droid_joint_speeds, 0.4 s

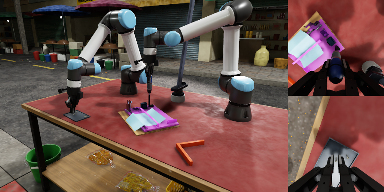R joints -7 22 115 142 99 60, 615 -393 39, 7 -16 -98, -93 -38 0, 10. L joints 51 6 105 112 90 -18, 277 -66 205, 1 -1 -100, -94 -35 0, 29. Camera 1262 600 482, -77 -55 -31, -58 81 0

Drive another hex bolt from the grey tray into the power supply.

[-0.01, 0.04, 0.02, 0.06, 0.00, -0.03, 0.88, 0.00, -0.02, -0.06, -0.09, 0.00, 0.07, 1.00]
